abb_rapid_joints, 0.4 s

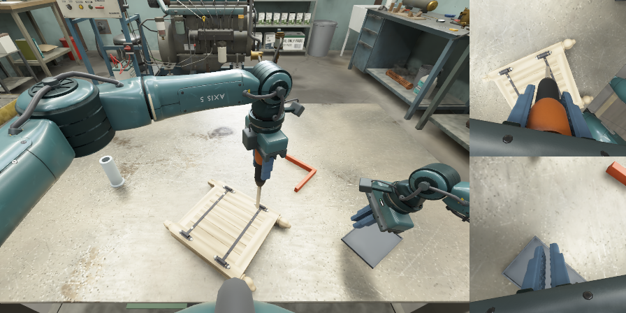R joints 30 68 -45 105 -102 67 -62, 432 -327 77, 18 27 -95, 98 -4 17, 8. L joints 93 1 -92 71 -87 88 -1, 484 -64 224, 1 -2 -100, -94 -33 0, 37. Torso joints 406. Base. Head 0 41. Camera 114 0 582, 75 0 -66, 0 -100 0
T_ROB_R: MoveAbsJ [30.1,68.1,-44.6,104.6,-102.3,66.9,-62.4], vmax, fine, tool0;
T_ROB_R: g_MoveTo 8.4;
T_ROB_L: MoveAbsJ [92.6,0.9,-91.7,70.7,-87.1,88.4,-1.0], vmax, fine, tool0;
T_ROB_L: g_MoveTo 36.8;
Set_torso [405.9];
Set_base [0.0,0.0,0.0];
Set_head [0.0,41.0];

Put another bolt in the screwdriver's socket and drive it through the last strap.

T_ROB_R: MoveAbsJ [44.5,55.4,-58.8,93.3,-136.5,92.1,-62.2], vmax, fine, tool0;
T_ROB_R: g_MoveTo 9.2;
T_ROB_L: MoveAbsJ [91.2,1.2,-92.7,70.5,-88.2,86.9,-1.6], vmax, fine, tool0;
T_ROB_L: g_MoveTo 27.3;
